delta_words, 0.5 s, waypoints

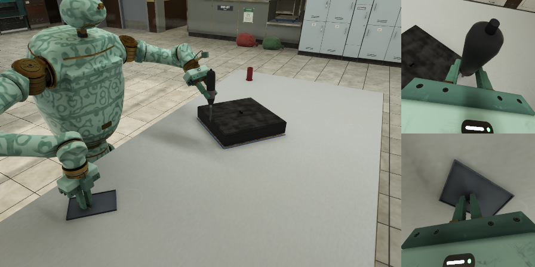R -362 627 648, 1 100 0, 52 0 85, 11. L 41 425 1057, 56 65 -51, -67 0 -74, 35. Base. Camera 1407, 0 50 87, 100 0 0

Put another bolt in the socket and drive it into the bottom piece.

R right 16 up 30 near 10 ccw 1 L up 1 tipaway 0 close 9
